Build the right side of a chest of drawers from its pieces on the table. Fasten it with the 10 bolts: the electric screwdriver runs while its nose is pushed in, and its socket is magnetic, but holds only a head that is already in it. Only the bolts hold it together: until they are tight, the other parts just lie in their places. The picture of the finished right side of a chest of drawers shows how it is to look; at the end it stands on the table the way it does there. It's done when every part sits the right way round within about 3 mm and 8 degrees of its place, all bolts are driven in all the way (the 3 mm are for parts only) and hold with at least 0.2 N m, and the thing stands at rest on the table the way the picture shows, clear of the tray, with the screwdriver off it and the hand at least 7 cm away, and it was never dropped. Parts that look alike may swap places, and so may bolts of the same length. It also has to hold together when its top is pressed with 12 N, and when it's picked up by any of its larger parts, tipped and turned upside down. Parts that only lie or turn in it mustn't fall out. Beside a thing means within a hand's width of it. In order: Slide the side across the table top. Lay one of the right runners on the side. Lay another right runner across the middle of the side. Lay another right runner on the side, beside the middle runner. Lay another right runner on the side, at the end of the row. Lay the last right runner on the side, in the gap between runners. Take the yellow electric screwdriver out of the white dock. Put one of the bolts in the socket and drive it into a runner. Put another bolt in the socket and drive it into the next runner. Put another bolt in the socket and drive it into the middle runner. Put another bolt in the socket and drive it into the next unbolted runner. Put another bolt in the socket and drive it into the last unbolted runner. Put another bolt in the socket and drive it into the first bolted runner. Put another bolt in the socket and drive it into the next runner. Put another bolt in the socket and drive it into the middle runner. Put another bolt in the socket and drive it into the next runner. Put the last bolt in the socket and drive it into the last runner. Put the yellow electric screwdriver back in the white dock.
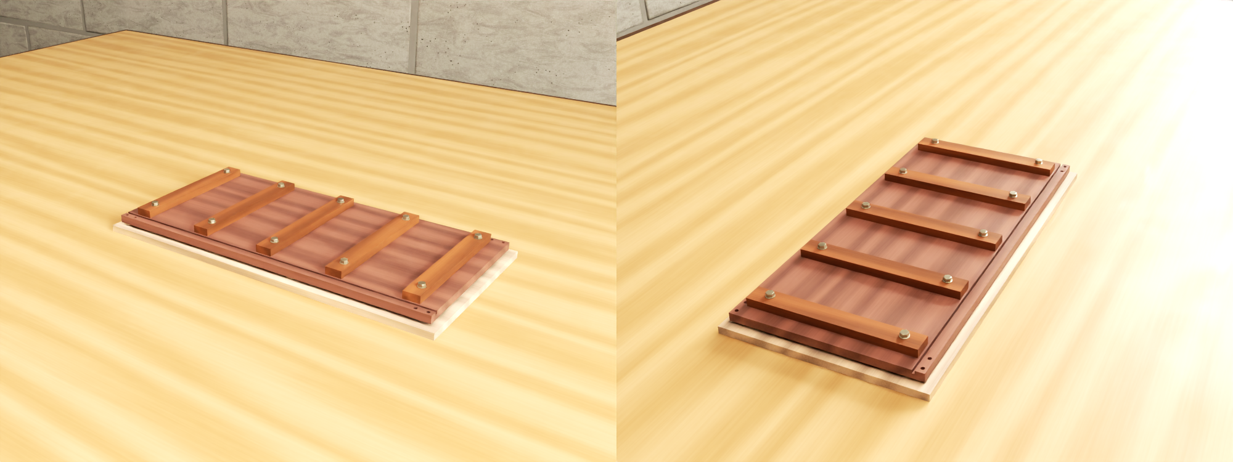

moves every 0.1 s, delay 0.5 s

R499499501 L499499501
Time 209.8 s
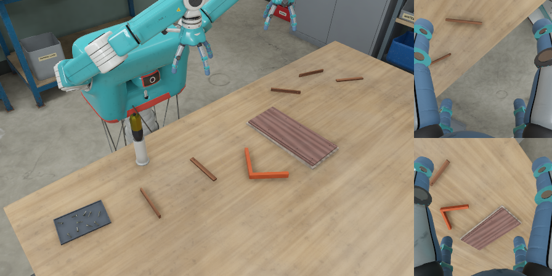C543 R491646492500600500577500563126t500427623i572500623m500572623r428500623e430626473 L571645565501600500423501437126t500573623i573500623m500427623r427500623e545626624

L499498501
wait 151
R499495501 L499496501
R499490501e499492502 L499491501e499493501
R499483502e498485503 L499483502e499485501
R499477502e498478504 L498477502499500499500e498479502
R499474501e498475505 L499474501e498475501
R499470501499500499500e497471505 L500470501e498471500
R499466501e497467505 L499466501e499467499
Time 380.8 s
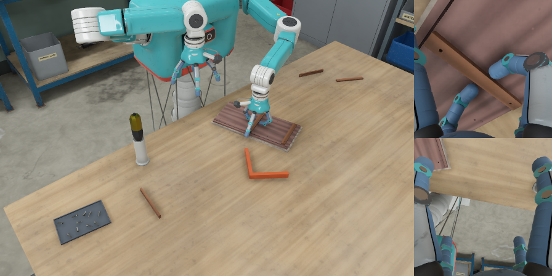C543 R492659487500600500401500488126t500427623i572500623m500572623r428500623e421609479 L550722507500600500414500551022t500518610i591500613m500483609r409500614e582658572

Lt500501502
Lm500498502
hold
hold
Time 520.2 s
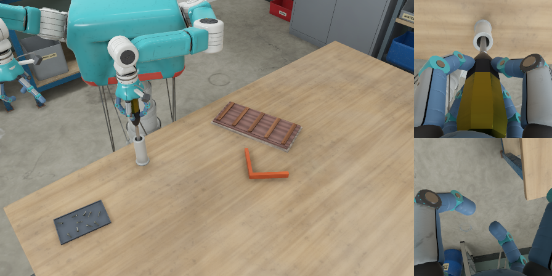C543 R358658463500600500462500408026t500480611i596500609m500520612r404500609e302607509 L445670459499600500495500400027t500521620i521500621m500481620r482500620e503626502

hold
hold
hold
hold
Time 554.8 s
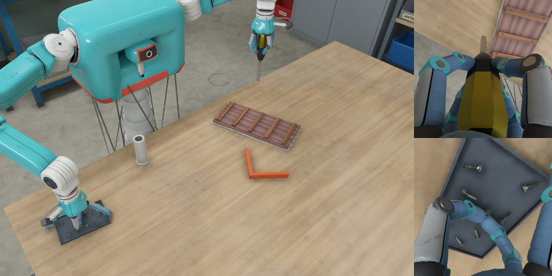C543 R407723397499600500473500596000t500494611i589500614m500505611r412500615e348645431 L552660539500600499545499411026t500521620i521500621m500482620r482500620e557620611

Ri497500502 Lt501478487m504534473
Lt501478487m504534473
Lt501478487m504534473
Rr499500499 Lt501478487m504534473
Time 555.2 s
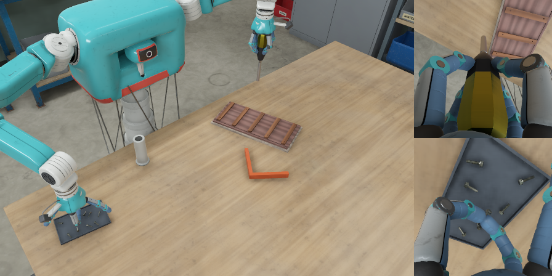C543 R407719397500600500473500596000t500494611i590500614m500505611r413500615e348643431 L552660539500600499545499411026t500521620i521500621m500482620r482500620e557620611

Lt501478487m504534473
Lt501478487m504534473
Rr501500500 Lt501478487m504534473
Lt501478487m504534473
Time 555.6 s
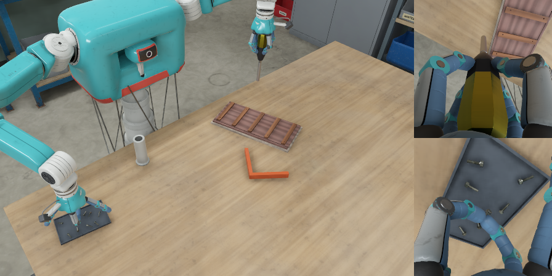C543 R407719397500600500473500596000t500494611i587500615m500505611r413500616e348643431 L552660539500600499545499411026t500521620i521500621m500482620r482500620e557620611

Lt501478487m504534473
Lt501478487m504534473
Lt501478487m504534473
Lt501478487m504534473
Lt501478487m504534473
Lt501478487m504534473
Lt501478487m504534474
Lt501478487m504534474
Lt501478487m504534473
Lt501478487m504534473
Lt501478487m504534473
Lt501478487m504534474
Lt501478487m504534474
Lt501478487m504534474
Rm500496497 Lt501478487m504534473
Lt501478487m504534473
Lt501478487m504534474
Lt501478487m504534474
Lt501478487m504534474
Lt501478487m504534473
Lt501478487m504534473
Lt501478487m504534473
Lt501478487m504534473
Lt501478487m504534473
Lt501478487m504534473
Lt501478487m504534473
Lt501478487m504534473
Lt501478487m504534473
Lt501478487m504534473
Lt501478487m504534473
Lt501478487m504534473
Lt501478487m504534473
Lt501478487m504534473
Lt501478487m504534473
Lt501478487i461500468m504534473
Lt501478487m504534473
Lt501478487m504534474
Lt501478487m504534474
Lt501478487m504534474
Lt501478487m504534473
Lt501478487m504534473
Lt501478487m504534474
Lt501478487m504534474
Lt501478487m504534474
Lt501478487m504534473
Lt501478487m504534473
Lt501478487m504534474
Lt501478487m504534474
Lt501478487m504534474
Lt501478487m504534474
Lt501478487m504534474
Lt501478487m504534474
Lt501478487m504534474
Lt501478487m504534474
Lt501478487m504534474
R499496501 L499498500500499501500t501478487m504534474
R499493501 L498499498499498501500t501478487m504534474
R500486501 L496500496498497503500t501478487m504534474
R501479502500498499500 L494500494497495505500t501478487m504534474
R504471506501494498500 L493501492496493507500t501478487m504534474
R508464511501490498500 L493503491496492508500t501478487m504534474
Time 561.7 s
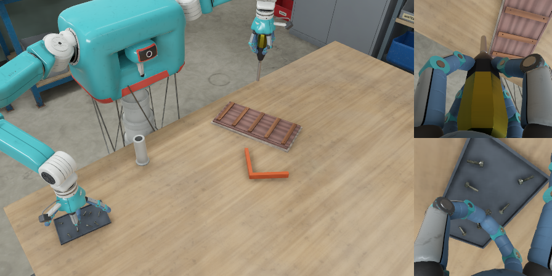C543 R407719397500600500473500596000t500494611i587500616m500505611r414500616e348643431 L552660539500600499545499411026t500521620i521500621m500482620r482500620e558620611

R514460516501484497500 L493504491496492508500t501478487m504534474
R518460520502478495500 L492504491496492508500t501478487m504534474
R521461524502474494500 L492503491496492508500t501478487m504534474
R522462526502473493500 L492504491497492509500t501478487m504534474
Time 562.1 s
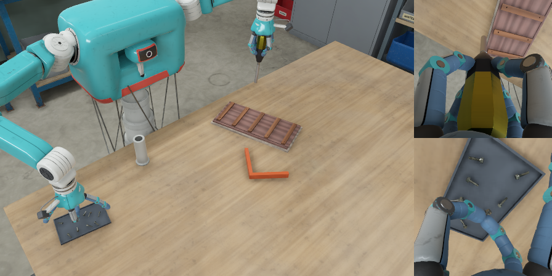C543 R407715397500600500473500596000t500494611i587500616m500505611r414500616e347641432 L551661538496600497548500412026t500521620i521500621m500482620r482500620e558621610

R523464526501473493500 L492504491497492509500t501478487m504534474
R523466526501472492500 L491504490497492509500t501478487m504534474
R524471528500470491500 L492503490497492509500t501478487m504534474
R525478529499468490500 L492503491498493509500t501478487m504534474
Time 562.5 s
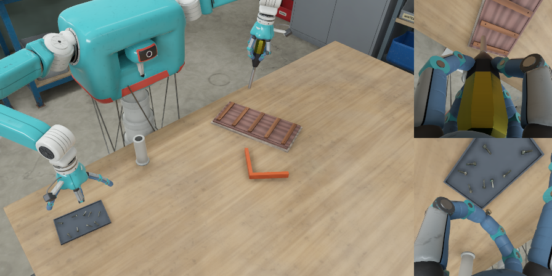C543 R413699403505600503451500587000t500494611i587500616m500505611r414500616e346635433 L547664533484598490559501419026t500521620i521500621m500482620r482500620e558623610

R527487532498466489500 L493504492498493509500t501478487m504534474
R529494535497464487500e511503495 L492505491498492509500t501478487m504534474
R531497536496463486500 L492505491498492510500t501478487m504534474
R532498536494463485500 L492504491499493510500t501478487m504534474
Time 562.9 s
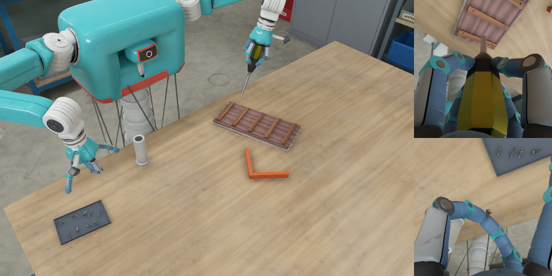C543 R423684414513599508420506560000t500494611i587500616m500505611r414500616e347632432 L544667528473595483568506427026t500521620i521500621m500482620r482500620e559625609

R532501536493463485500 L492505491499493510500t501478487m504534474
R532500536492464484500 L492504490499493510500t501478487m504534474
R531498536491464483500 L493504491499493510500t501478487m504534474
R531497536490465482500 L493504491499493510500t501478487m504534474
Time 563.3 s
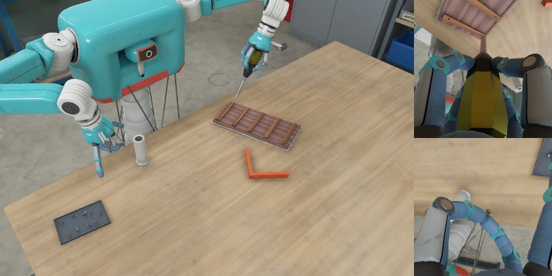C543 R435678428523596514403521514000t500494611i587500616m500505611r414500616e351633431 L540670524462590477574514435026t500521620i521500621m500482620r482500620e560627609

R532498536489465482500e526513495 L493504491499494510500t501478487m504534474
R533498535488466482500 L492503491500494510500t501478487m504534474
R533498534487467481500 L492503491500494511500t501478487m504534474
R532498534486468479500 L492503490500494511500t501478487m504534474
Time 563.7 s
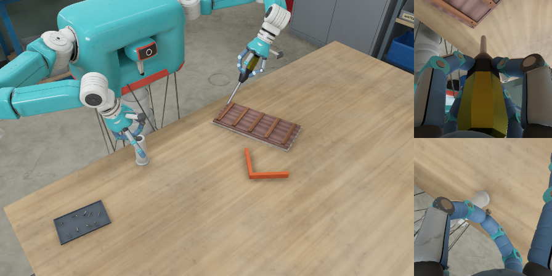C543 R449679443535591521418540460000t500494611i587500616m500505611r414500616e359638428 L537673519452583471578525442026t500521620i521500621m500482620r482500620e560630608

R531500535485469479500 L492505490500494511500t501478487m504534474
R531501535484470480500 L492505490500495511500t501478487i460501468m504534474
R528508531485474482500 L492504491501495509500t501478487m504534474
R523516526487478483500 L491502492501496508500t501478487m504534474
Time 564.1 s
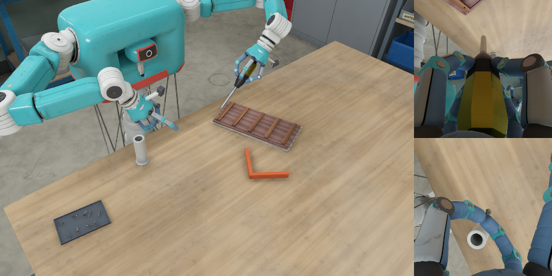C543 R462679456544586527455547424000t500494611i587500616m500505611r414500616e371644425 L534675516444575466578535449026t500521620i521500621m500482620r482500620e561635606

R517527521490483486500 L490500493500497506500t501478487m504534474
R514535517492488490500 L491498495t501478487m504534474
R511535513493491492500 L491496496500500501500t501478487m504534474r535501472
R508531511495493494500 L490495496t501478487m504534474r535501472
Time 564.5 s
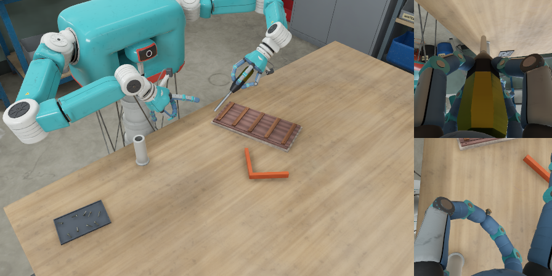C543 R478679472555576533516530406000t500494611i587500616m500505611r414500616e384652426 L530678510434564460575550456026t500521620i521500621m500482620r482500620e562640604

R505522507497496496500 L490495495t501478487m504534474r535501472
R502512504498498497500 L491496496t501478487i460501468m504534474r535501472
R500504502 L492496497t501478487i460501468m504534474r535501472
L492496497t501478487i460501468m504534474r535501472
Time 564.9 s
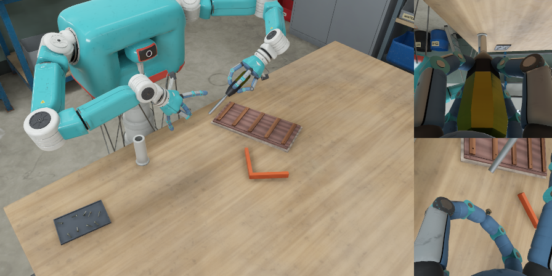C543 R487690482561570537544509411000t500494611i587500616m500505611r414500616e392662429 L527679507431559458572556460026t500521620i521500621m500482620r482500620e562643602

R499498501 L493497497t501478487i460501468m505534474r535501472
L495497497t501478487i460501468m505534474r535501472
L496497498t501478487i460501468m505534474r535501472
L495497498t501478487i460501468m505534474r535501472
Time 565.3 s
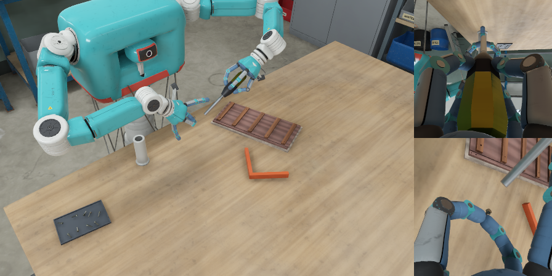C543 R490700485563568538551501414000t500494611i587500616m500505611r414500616e393669431 L523679505431558458572557460026t500521620i521500621m500482620r482500620e562643600

L495498499t501478487i460501468m505534474r535501472
L496498499t501478487i460501468m505534474r535501472
Lt501478487i460501468m505534474r535501472
L498497500t501478487i460501468m505534474r535501472
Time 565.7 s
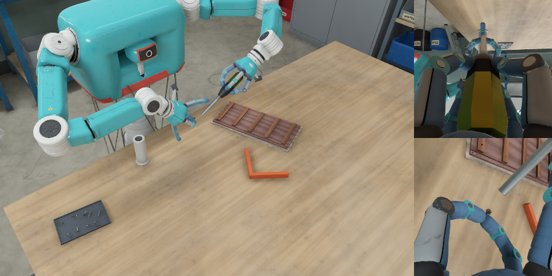C543 R490701485563568538551500414000t500494611i587500616m500505611r414500616e393669431 L520678503431558458572557460026t500521620i521500621m500482620r482500620e562643598

Lt501478487i460501468m505534474r535501472
Lt501478487i460501468m505534474r535501472
Lt501478487i460501468m505534474r535501472
Lt501478487i460501468m505534474r535501472
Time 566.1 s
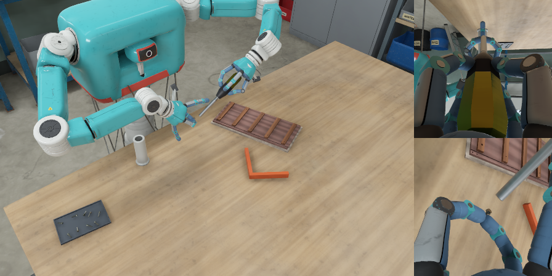C543 R490701485563568538551500414000t500494611i587500616m500505611r414500616e393669431 L518678502431558458572557460026t500521620i521500621m500482620r482500620e562643597

Lt501478487i460501468m505534474r535501472
Lt501478487i460501468m505534474r535501472
Lt501478487i460501468m505534474r535501472
Lt501478487i460501468m505534474r535501472
Lt501478487i460501468m505534474r535501472
Lt501478487i460501468m505534474r535501472
Lt501478487i460501468m505534474r535501472
Lt501478487i460501468m505534474r535501472
Lt501478487i460501468m505534474r535501472
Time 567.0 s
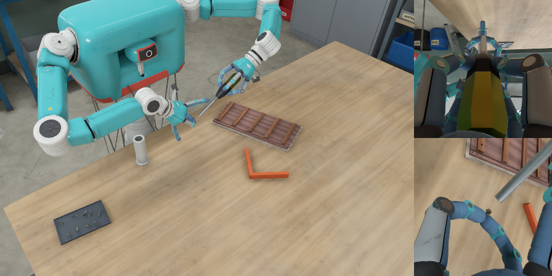C543 R490701485563568538551500414000t500494611i587500616m500505611r414500616e393669431 L518678502431558458572557460026t500521620i521500621m500482620r482500620e562643596

Lt501478487i460501468m505534474r535501472
Lt501478487i460501468m505534474r535501472
Lt501478487i460501468m505534474r535501472
Lt501478487i460501468m505534474r535501472
Lt501478487i460501468m505534474r535501472
Lt501478487i460501468m505534475r535501472
Lt501478487i460501468m505534475r535501472
Lt501478487i460501468m505534475r535501472
Lt501478487i460501468m505534474r535501472
Lt501478487i460501468m505534474r535501472
Lt501478487i460501468m505534474r535501472
Lt501478487i460501468m505534474r535501472
Lt501478487i460501468m505534474r535501472
Lt501478487i460501468m505534474r535501472
Lt501478487i460501468m505534474r535501472
Lt501478487i460501468m505534474r535501472
Lt501478487i460501468m505534474r535501472
Lt501478487i460501468m505534475r535501472
Lt501478487i460501468m505534475r535501472
L498497500t501478487i460501468m505534474r535501472
L496496499t501478487i460501468m505534474r535501472
L493496498t501478487i460501468m505534474r535501472
L492497498t501478487i460501468m505534475r535501472
L493498498t501478487i460501468m505534475r535501472
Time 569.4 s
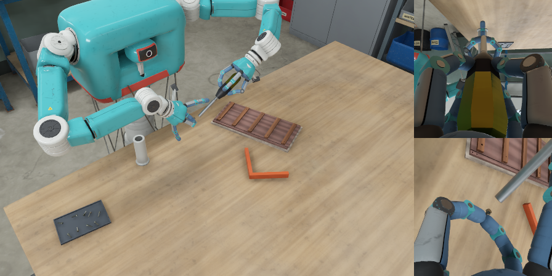C543 R490701485563568538551500414000t500494611i587500616m500505611r414500616e393669431 L518678502431558458572557460026t500521620i521500621m500482620r482500620e562643596

R499497501 L495499498t501478487i460501468m505534474r535501472
L496500498t501478487i460501468m505534474r535501472
L496500499t501478487i460501468m505534474r535501472
L496500500498502499500t501478487i460501468m505534474r534501472
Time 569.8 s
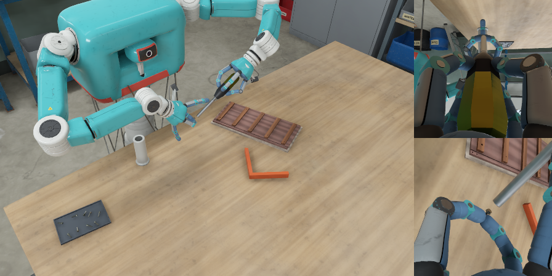C543 R490701485563568538551500414000t500494611i587500616m500505611r414500616e393669431 L516678501431558458572557460026t500521620i521500621m500482620r482500620e562643596

L497500500495504497500t501478487i460501468m505534474r534501472
L498499500492506495500t501478487i460501468m505534474r534501472
L499498501490508494500t501478487i460501468m505534474r534501472
L499498501496504497500t501478487i461501469m505534474r534501472
